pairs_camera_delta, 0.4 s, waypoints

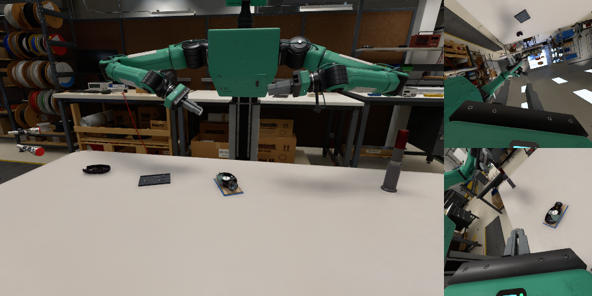R -93 -147 923, 85 52 3, -39 67 -63, 5. L 172 -203 820, -97 13 22, -23 -13 -96, 35. Base. Camera 1170, 0 -95 -33

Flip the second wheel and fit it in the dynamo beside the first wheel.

R: position x=+86 y=-63 z=-55 rotation rx=+7.4 ry=+12.3 rz=-23.1 grip=-5 | L: position x=-63 y=-21 z=+5 rotation rx=-16.3 ry=-2.5 rz=+13.4 | base forward=+0 left=+0 turn_left=+0.0
